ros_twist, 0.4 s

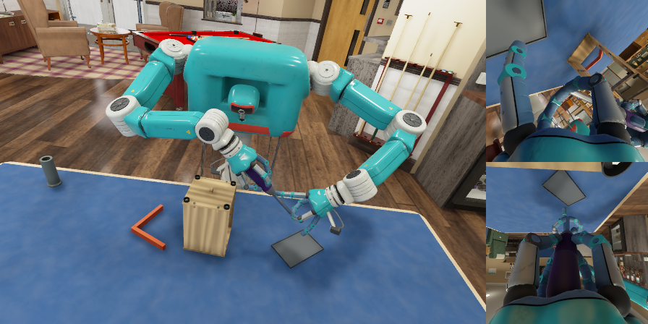R 436 93 237, 2 71 -70, -70 51 49, 25, tips 0 -20 123, 18 0 123, 0 19 122, -19 0 123. L 437 194 132, -1 -74 -68, 98 -13 13, 0, tips 0 5 111, 75 0 122, 0 -6 111, -84 0 118. Base. Camera 1038 39 695, -83 -1 -55, -9 99 11

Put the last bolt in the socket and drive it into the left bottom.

right_twist: {linear: {x: 0.000, y: -0.003, z: -0.003}, angular: {x: 0.01, y: 0.47, z: -0.48}}
right_gripper: {position: 0.010}
right_thumb: {thumb_x: 0.000, thumb_y: 0.000, thumb_z: 0.000}
right_index: {index_x: 0.000, index_y: 0.000, index_z: 0.000}
right_middle: {middle_x: 0.000, middle_y: 0.000, middle_z: 0.000}
right_ring: {ring_x: 0.000, ring_y: 0.000, ring_z: 0.000}
left_twist: {linear: {x: 0.000, y: 0.000, z: 0.000}, angular: {x: 0.00, y: 0.00, z: 0.00}}
left_gripper: {position: 0.000}
left_thumb: {thumb_x: 0.000, thumb_y: -0.002, thumb_z: -0.002}
left_index: {index_x: 0.006, index_y: 0.000, index_z: -0.003}
left_middle: {middle_x: 0.000, middle_y: -0.001, middle_z: -0.001}
left_ring: {ring_x: -0.003, ring_y: 0.000, ring_z: -0.003}
cmd_vel: {linear: {x: 0.000, y: 0.000}, angular: {z: 0.000}}
